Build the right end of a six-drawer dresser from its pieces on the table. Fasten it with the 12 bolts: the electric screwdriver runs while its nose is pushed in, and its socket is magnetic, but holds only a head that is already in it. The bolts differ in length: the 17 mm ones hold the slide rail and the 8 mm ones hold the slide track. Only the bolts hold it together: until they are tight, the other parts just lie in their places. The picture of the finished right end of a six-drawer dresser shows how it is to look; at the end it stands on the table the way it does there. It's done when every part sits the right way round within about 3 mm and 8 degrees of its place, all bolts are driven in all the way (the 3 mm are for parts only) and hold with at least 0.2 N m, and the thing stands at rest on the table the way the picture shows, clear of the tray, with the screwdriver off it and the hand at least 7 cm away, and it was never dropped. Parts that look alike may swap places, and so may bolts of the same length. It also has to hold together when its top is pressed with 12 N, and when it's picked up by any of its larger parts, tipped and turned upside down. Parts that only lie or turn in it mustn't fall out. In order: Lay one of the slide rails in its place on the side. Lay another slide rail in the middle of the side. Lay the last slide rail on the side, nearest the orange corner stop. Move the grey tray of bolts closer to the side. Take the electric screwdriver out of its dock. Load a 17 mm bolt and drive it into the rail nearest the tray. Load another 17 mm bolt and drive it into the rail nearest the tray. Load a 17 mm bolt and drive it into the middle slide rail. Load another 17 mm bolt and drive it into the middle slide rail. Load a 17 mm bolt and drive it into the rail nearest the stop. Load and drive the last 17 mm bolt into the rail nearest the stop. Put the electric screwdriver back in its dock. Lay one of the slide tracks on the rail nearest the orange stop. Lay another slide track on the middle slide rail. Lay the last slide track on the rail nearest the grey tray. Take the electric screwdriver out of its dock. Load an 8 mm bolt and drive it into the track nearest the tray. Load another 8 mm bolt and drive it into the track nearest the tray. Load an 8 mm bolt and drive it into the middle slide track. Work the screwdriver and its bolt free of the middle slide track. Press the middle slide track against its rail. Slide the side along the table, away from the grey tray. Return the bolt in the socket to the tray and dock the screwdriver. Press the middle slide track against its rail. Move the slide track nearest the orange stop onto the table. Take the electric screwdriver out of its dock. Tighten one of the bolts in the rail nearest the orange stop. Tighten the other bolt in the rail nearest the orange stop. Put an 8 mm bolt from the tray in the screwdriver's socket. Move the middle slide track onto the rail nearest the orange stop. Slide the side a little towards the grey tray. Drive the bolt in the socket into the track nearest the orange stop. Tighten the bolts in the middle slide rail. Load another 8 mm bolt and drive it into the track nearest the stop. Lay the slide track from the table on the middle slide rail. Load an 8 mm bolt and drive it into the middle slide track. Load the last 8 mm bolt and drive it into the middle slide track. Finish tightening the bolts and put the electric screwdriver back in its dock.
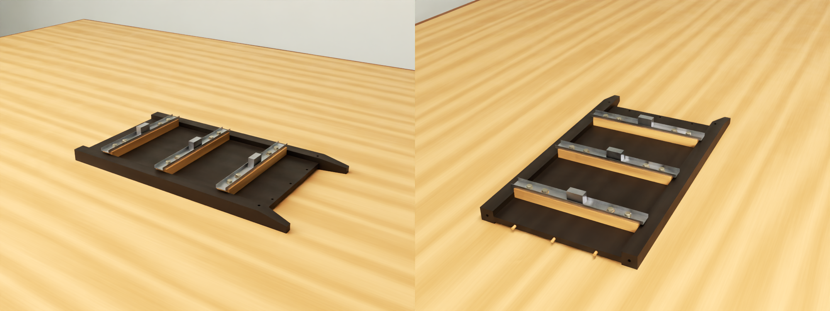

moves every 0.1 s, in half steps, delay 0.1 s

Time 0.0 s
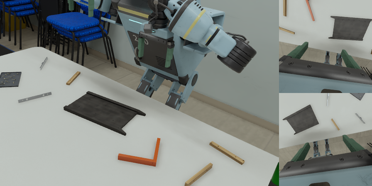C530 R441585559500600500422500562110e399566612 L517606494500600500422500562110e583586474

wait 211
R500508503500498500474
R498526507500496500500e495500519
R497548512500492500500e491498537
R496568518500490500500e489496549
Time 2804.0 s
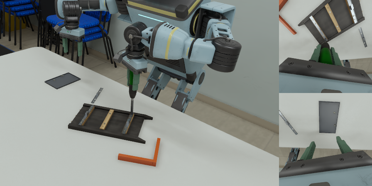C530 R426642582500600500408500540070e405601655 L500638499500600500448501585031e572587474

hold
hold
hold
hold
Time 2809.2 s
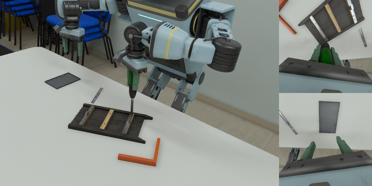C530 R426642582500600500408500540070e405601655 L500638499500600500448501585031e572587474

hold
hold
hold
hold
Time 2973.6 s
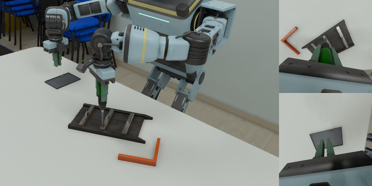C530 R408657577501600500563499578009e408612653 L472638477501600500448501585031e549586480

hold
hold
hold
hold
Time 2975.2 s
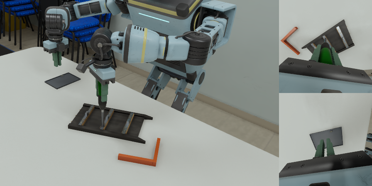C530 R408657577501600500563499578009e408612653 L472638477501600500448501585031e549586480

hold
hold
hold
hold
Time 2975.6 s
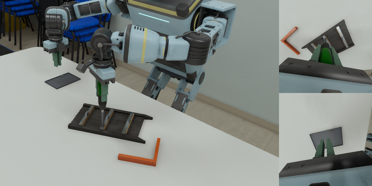C530 R408657577501600500563499578009e408612653 L472638477501600500448501585031e549586480

hold
hold
hold
R501502502500500500511
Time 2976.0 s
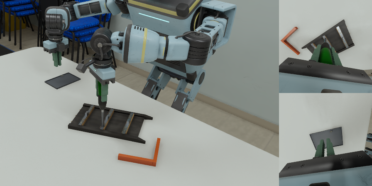C530 R408657577501600500563499578009e408612653 L472638477501600500448501585031e549586480

R505512506
R510524513
R513538517
R514546522e506498524
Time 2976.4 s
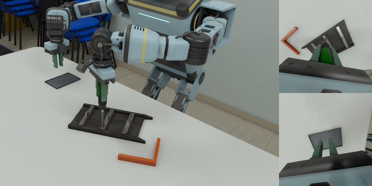C530 R409660578501600500563499578020e409612655 L472638477501600500448501585031e549586480

R513544520
R512532516
R509518508
hold
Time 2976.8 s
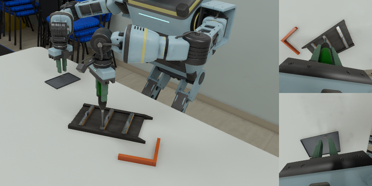C530 R412668582501600500563499578020e410612659 L472638477501600500448501585031e549586480

hold
hold
hold
hold
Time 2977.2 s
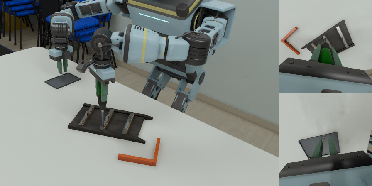C530 R412669583501600500563499578020e410612659 L472638477501600500448501585031e549586480

hold
hold
hold
hold
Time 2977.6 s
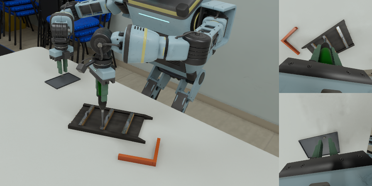C530 R412669582501600500563499578020e410612659 L472638477501600500448501585031e549586480

hold
hold
hold
hold
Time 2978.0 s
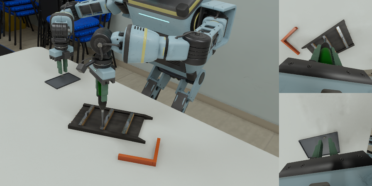C530 R412669582501600500563499578020e410612659 L472638477501600500448501585031e549586480

hold
hold
hold
hold
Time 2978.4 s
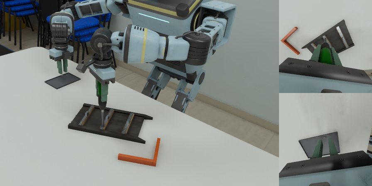C530 R412669582501600500563499578020e410612659 L472638477501600500448501585031e549586480

hold
hold
hold
hold
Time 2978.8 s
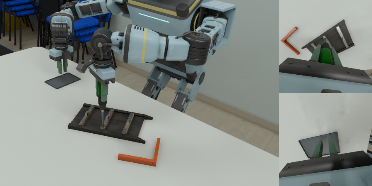C530 R412669582501600500563499578020e410612659 L472638477501600500448501585031e549586480

hold
hold
hold
hold
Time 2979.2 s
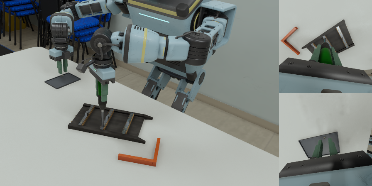C530 R412669582501600500563499578020e410612659 L472638477501600500448501585031e549586480

hold
hold
hold
hold
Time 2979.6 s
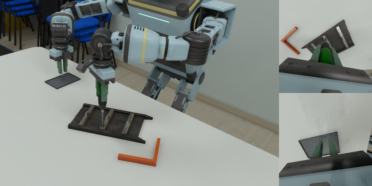C530 R412669582501600500563499578020e410612659 L472638477501600500448501585031e549586480

hold
hold
hold
hold
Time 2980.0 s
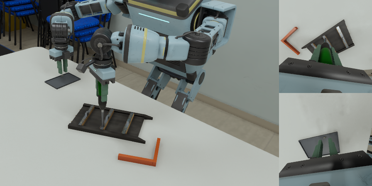C530 R412669582501600500563499578020e410612659 L472638477501600500448501585031e549586480

hold
hold
hold
hold
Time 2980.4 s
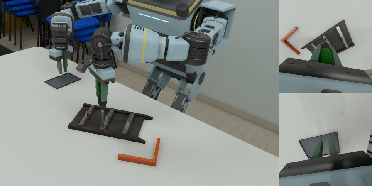C530 R412669582501600500563499578020e410612659 L472638477501600500448501585031e549586480

hold
hold
hold
hold
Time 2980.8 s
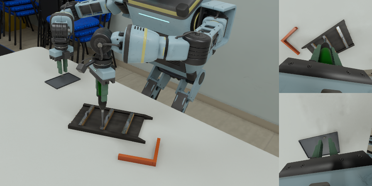C530 R412669582501600500563499578020e410612659 L472638477501600500448501585031e549586480

hold
hold
R498504501
R498514501
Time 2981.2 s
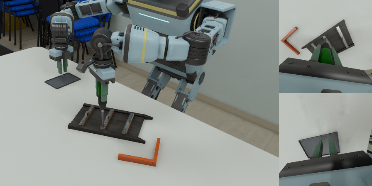C530 R412669582501600500563499578020e410612659 L472638477501600500448501585031e549586480

R500522503
R501524502
R500520500
R500512500
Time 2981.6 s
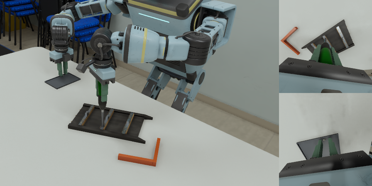C530 R412673583501600500563499578020e410613660 L472638477501600500448501585031e549586480

hold
hold
R500500500500500500497
hold
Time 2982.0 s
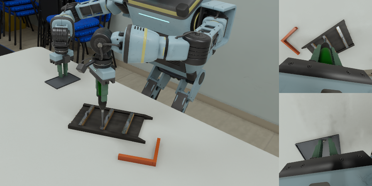C530 R412674583501600500563499578020e411614660 L472638477501600500448501585031e549586480

hold
R500500500500500500497
hold
R500500500500500500497
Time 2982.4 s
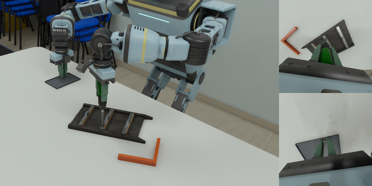C530 R412674583501600500563499578014e411614660 L472638477501600500448501585031e549586480

hold
R500500500500500500497
hold
hold
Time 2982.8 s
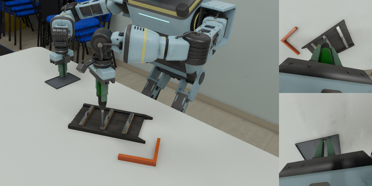C530 R412674583501600500563499578011e411614660 L472638477501600500448501585031e549586480

hold
hold
hold
hold
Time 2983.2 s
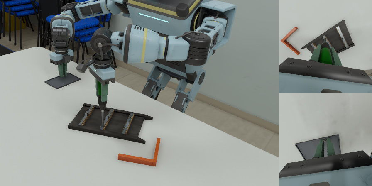C530 R412674583501600500563499578011e411614660 L472638477501600500448501585031e549586480

hold
hold
hold
hold
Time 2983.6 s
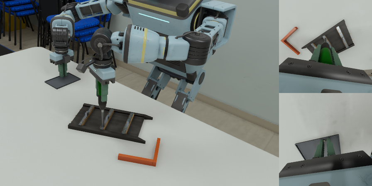C530 R412674583501600500563499578011e411614660 L472638477501600500448501585031e549586480

hold
hold
hold
hold
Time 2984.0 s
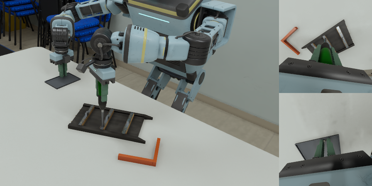C530 R412674583501600500563499578011e411614660 L472638477501600500448501585031e549586480

hold
hold
hold
hold
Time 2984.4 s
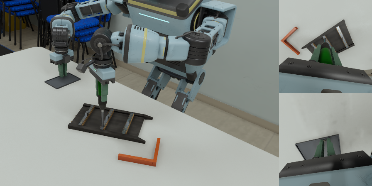C530 R412674583501600500563499578011e411614660 L472638477501600500448501585031e549586480

hold
hold
hold
hold
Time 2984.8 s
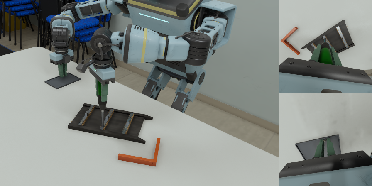C530 R412674583501600500563499578011e411614660 L472638477501600500448501585031e549586480

hold
hold
hold
hold
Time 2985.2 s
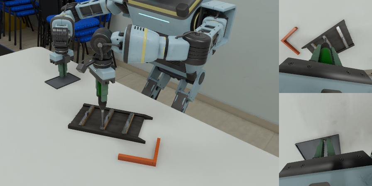C530 R412674583501600500563499578011e411614660 L472638477501600500448501585031e549586480

hold
hold
hold
hold
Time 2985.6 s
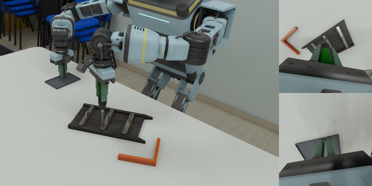C530 R412674583501600500563499578011e411614660 L472638477501600500448501585031e549586480

hold
hold
hold
hold
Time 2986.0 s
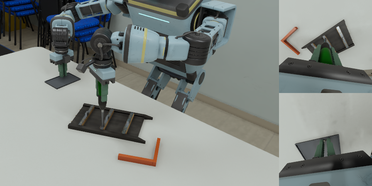C530 R412674583501600500563499578011e411614660 L472638477501600500448501585031e549586480

hold
hold
hold
hold
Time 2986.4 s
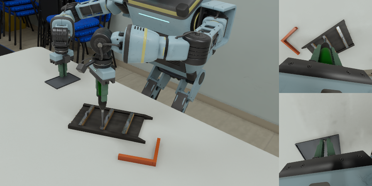C530 R412674583501600500563499578011e411614660 L472638477501600500448501585031e549586480

hold
hold
hold
hold
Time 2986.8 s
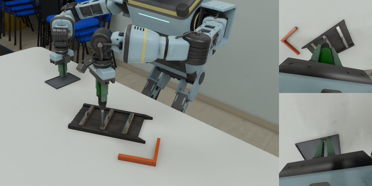C530 R412674583501600500563499578011e411614660 L472638477501600500448501585031e549586480

hold
hold
hold
hold
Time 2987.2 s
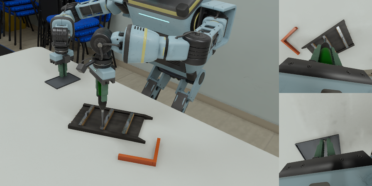C530 R412674583501600500563499578011e411614660 L472638477501600500448501585031e549586480

hold
hold
hold
hold
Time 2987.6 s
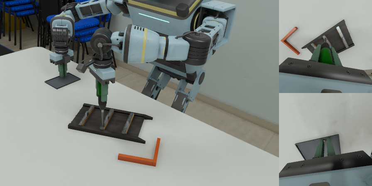C530 R412674583501600500563499578011e411614660 L472638477501600500448501585031e549586480

hold
hold
hold
R502500496
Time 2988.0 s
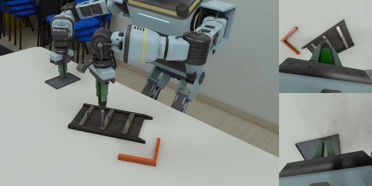C530 R412674583501600500563499578011e411614660 L472638477501600500448501585031e549586480

R505500494
R509500488
R510500487
R513500485
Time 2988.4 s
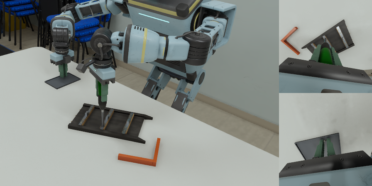C530 R413674582501600500563499578011e411615658 L472638477501600500448501585031e549586480

R515500486
R511502489
R507502492500500500508
R502502496
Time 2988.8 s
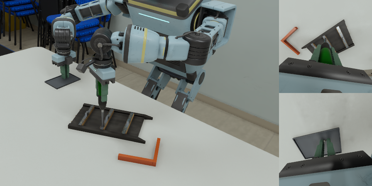C530 R416674579501600500563499578011e410617656 L472638477501600500448501585031e549586480

R499502498
R500502500
hold
hold
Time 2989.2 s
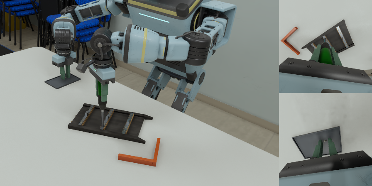C530 R416675578501600500563499578019e411617655 L472638477501600500448501585031e549586480

hold
hold
R500494500500502500497
R500480500500510500500
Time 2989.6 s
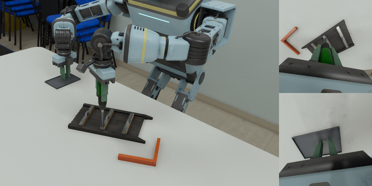C530 R416675578501600500563499578019e411617655 L472638477501600500448501585031e549586480

R498472501500524500500
R498478501501542502497
R500490503500556500500
R502496503500562500497
